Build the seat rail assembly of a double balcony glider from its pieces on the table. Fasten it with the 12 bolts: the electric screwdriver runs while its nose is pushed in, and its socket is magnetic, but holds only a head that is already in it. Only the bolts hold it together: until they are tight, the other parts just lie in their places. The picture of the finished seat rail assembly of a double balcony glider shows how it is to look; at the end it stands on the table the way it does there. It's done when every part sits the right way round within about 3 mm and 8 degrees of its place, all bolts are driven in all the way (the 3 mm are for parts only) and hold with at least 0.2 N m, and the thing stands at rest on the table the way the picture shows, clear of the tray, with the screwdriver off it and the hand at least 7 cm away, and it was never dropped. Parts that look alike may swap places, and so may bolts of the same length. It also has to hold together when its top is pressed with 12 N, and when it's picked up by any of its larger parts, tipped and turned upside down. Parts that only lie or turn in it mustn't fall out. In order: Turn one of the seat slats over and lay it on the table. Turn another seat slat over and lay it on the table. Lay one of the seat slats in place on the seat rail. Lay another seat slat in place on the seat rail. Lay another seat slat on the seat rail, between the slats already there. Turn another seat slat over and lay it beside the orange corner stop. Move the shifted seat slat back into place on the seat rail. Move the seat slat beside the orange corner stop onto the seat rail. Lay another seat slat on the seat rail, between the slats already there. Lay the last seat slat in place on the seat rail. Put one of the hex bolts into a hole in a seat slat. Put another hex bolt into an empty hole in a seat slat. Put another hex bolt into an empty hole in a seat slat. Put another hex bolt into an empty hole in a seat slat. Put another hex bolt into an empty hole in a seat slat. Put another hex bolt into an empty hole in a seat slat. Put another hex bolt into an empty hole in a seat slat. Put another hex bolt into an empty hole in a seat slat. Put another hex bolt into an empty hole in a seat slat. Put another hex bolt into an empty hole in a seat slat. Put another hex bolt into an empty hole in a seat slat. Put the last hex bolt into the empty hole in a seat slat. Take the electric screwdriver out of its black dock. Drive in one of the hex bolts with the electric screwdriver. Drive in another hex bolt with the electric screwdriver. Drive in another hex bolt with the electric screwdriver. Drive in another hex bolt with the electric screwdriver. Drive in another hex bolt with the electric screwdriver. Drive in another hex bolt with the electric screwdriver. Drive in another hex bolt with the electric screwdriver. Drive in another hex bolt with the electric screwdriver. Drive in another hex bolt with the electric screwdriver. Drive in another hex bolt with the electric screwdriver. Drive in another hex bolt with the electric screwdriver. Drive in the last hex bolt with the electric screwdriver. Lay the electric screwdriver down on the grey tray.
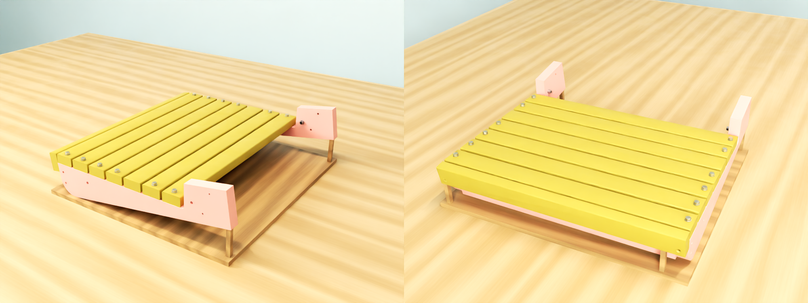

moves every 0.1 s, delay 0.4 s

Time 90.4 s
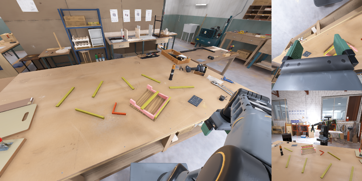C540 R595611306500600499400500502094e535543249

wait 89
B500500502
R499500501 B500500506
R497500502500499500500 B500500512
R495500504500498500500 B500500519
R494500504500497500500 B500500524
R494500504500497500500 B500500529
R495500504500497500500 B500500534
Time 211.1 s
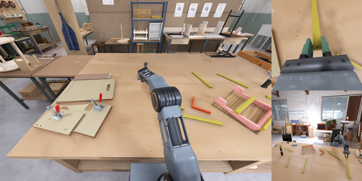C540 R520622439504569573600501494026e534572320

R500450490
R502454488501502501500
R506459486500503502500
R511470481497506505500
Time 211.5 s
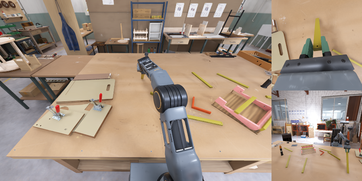C540 R520597434504567575600500494026e534564313

R516479476495510507500
R522489470492514510500
R526496466489518513500
R528499463488520515500
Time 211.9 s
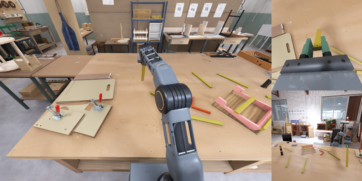C540 R521580430505566575600502491026e535561310

R528501461488521516500
R529503460488521515500
R530504460488521515500
R530505460488521515500
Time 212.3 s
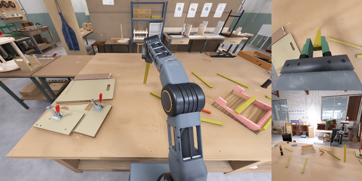C540 R531574415509577563593516467026e540553300

R530504461488521515500
R530504462489521515500
R530504462489521515500
R530503461489521515500
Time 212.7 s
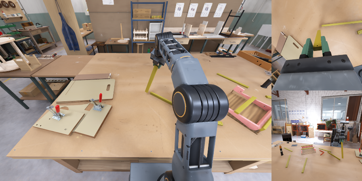C540 R543575398507588546572528437026e545548290

R529502461488521516500
R529503460488521516500
R530504459489521516500
R530505459489521516500
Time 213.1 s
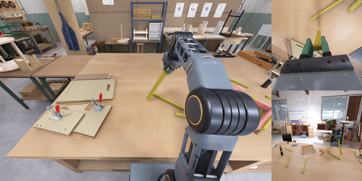C540 R554577383499595532546529416026e548545284

R529505462489520515500
R527507467490518514500
R527508471491516513500
R529509475493513509500
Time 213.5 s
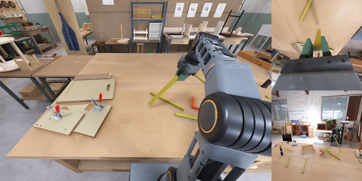C540 R569578363481597518507520402026e551543274

R530509480495509505500
R534510485496505501500
R539510488497502498500
R544511489498500496500
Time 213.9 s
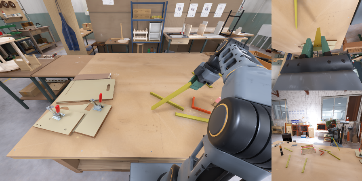C540 R580581349466593512479505402026e553543271

R545512489499500495500
R545515489499500494500
R544517489499500494500
R543520489499500494500
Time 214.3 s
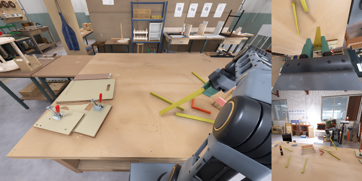C540 R596585342466594509472499404026e559544274

R543523489498500494500
R540527489498500494500
R537530490498500493500
R534534490498500493500
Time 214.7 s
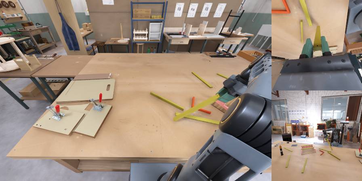C540 R613591338473596508473500404026e564546276

R531537491498500494500
R528539492498500494500
R526541493498500493500
R522543493498500493500
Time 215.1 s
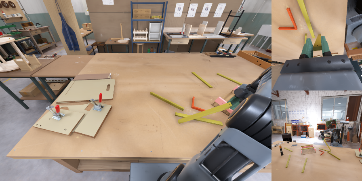C540 R630601333481598506472500404026e572549279

R519543494499500493500
R517543495499499494500
R515543496498499494500
R513541496498500494500
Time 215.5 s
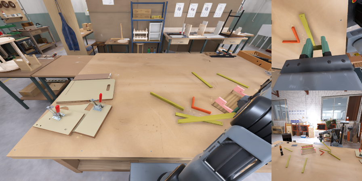C540 R644620329490599502472499404026e580553282

R509537497499500494500
R507532498499500495500
R504528499499499496500
R503523500499499497500
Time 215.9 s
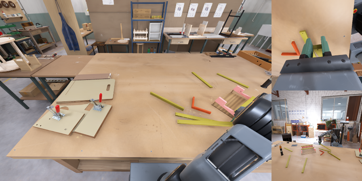C540 R651638326498600500472500404026e586558284

R502517500499500497500
R501511501
R501507501
hold
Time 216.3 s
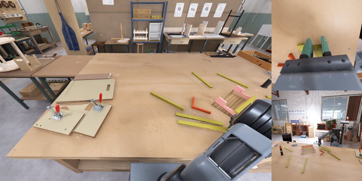C540 R654651325504600499472500404026e589560286

hold
R500500499500500499500
hold
hold
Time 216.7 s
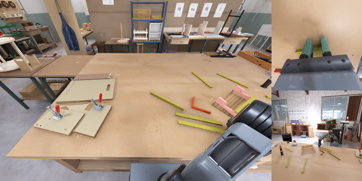C540 R655657326506600498472500404026e591562287

hold
R500500500500500500520
hold
hold
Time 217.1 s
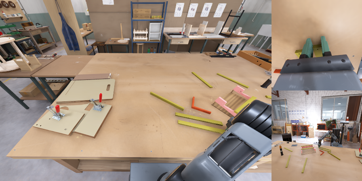C540 R655657325507600498472500404026e590562287

hold
hold
hold
hold
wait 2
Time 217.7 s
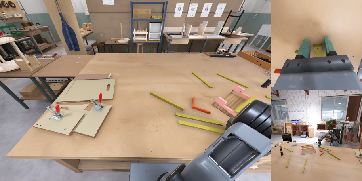C540 R655657325507600498472500404046e590562287

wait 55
R500499500
R500497501
R500494501
R497490502
R493486504501502500500
R485484509502504501500
R478484513502506501500
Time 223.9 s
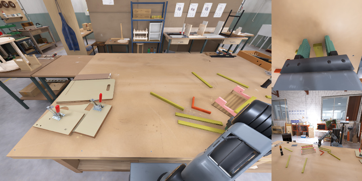C540 R655655326507600498472500404046e590562287

R468486516503509501500
R460488518504511502500
R458490520504512502500
R458492521504513503500
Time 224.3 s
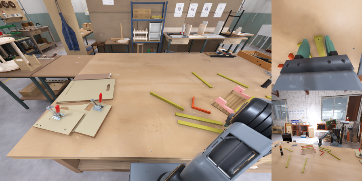C540 R649649329506600500467502406046e585558286

R458493520504513503500
R459493519503512503500
R460493520503512504500
R460494521503512504500
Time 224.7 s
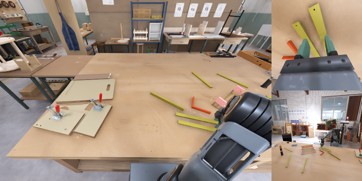C540 R633645337505600504453506412046e577553286

R458496521503511505500
R458497521502511505500
R458497522502512505500
R456498523502512505500
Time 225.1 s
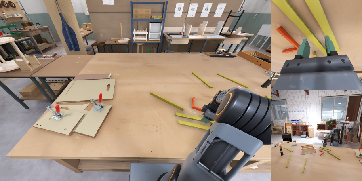C540 R613641347501600509435508425046e566549285

R457500522501512505500
R459501522501511505500
R463502519501509505500
R469504516501507504500
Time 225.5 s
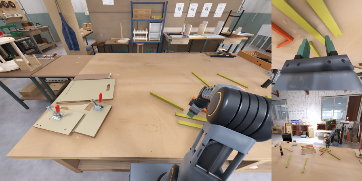C540 R595640356496599513422505438046e560548286

R478504511501505502500
R487503507500502501500
R494501503
hold
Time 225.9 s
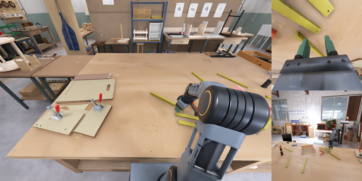C540 R579641365492599515414501450046e557548289

hold
hold
hold
hold
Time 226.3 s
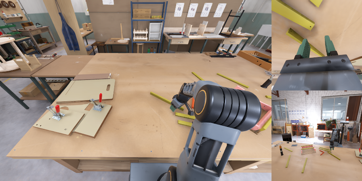C540 R575642366492599515413500451046e556548290

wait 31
R499500504
R498500513499498500500
R497501525498494498500
R495501538496489497500
R493501545495486496500
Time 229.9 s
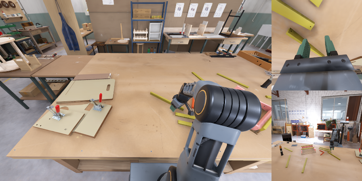C540 R575642367491599515413500451046e556549291

R493503546494484495500
R494507543494485495500
R495512539496487496500
R497515530497491497500
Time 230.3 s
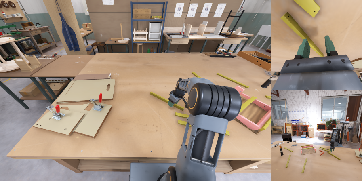C540 R573642382494599508421500439046e557556303

R498516517499495499500
R499516508
R500514503
R502510502
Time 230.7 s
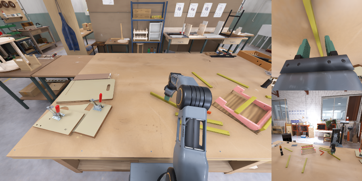C540 R571647398499600499434499425046e556570319

R504504503
R504499504
R504497505
R505497505
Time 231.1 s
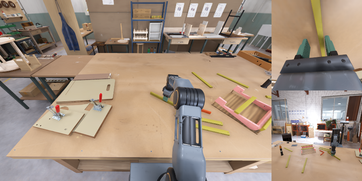C540 R571653401499600500435499424046e557574322

R504497505
hold
R498501498
R497504495
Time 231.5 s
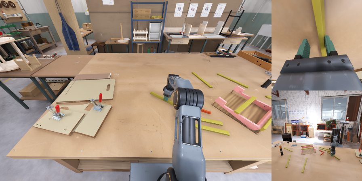C540 R573652403499600500435499424046e558576323

R496506495
R497507497
R498506499
R500504499
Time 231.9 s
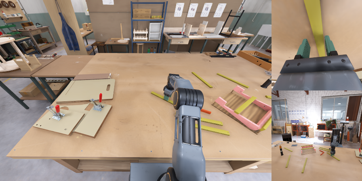C540 R572652402499600500435499424046e558576323

R500503499
R500501500
hold
hold
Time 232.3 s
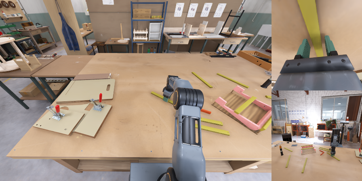C540 R572655402499600500435499424046e557576323

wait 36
R500502500
R500503500
hold
hold
hold
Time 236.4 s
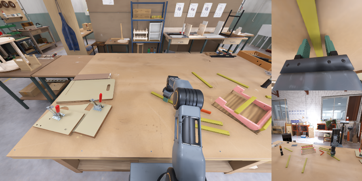C540 R572655402499600500435499424046e557576323

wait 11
R500500500500500499460
R500500500500500499460
R500500500500500500460
hold
R500500500500500500460
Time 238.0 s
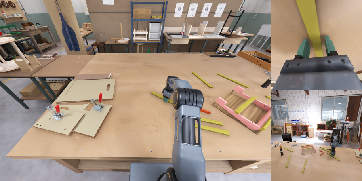C540 R572656402499600500435499424046e557576323

hold
hold
hold
hold
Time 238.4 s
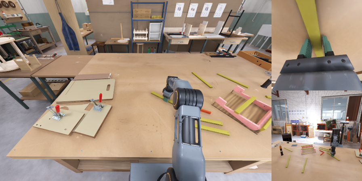C540 R572656402500600500435500424030e557576323

R500499500
R500496500
R500491499
R500487498
R500481494500501500500
R499474489500502500500
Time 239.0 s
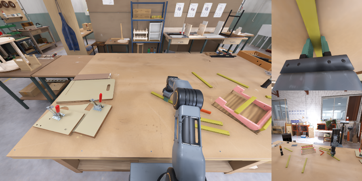C540 R572656401500600500435500424026e557576323

R499469483500503500500
R499466478500504501500
R500463476499505501500
R500461476499505500500
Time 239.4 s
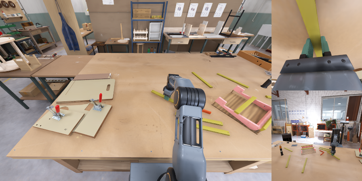C540 R571649400500600500435500424026e557573321

R499459476500504500500
R498458475500504500500
R499458475499505500500
R499457474499505500500
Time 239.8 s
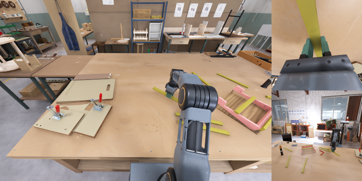C540 R571632389499600500429499429026e555560308

R498456474500505500500
R497456474500505500500
R498458475499504500500
R499460476499504500500
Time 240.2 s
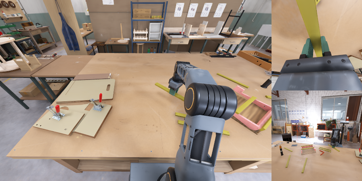C540 R570614378499600500424499435026e553551295

R499466477500504500500
R498471479500503500500
R498480484
R499488490499501501500
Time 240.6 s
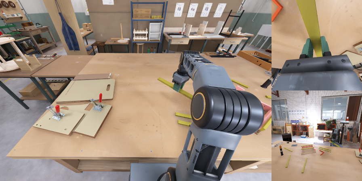C540 R569596367499600500420499440026e551545284

R500494495
R500497498500501500500
hold
R500500500
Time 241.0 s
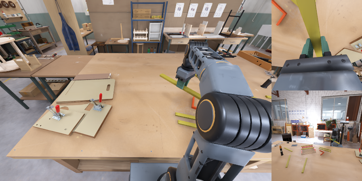C540 R569586360499600500418499442026e550543277

hold
hold
hold
hold
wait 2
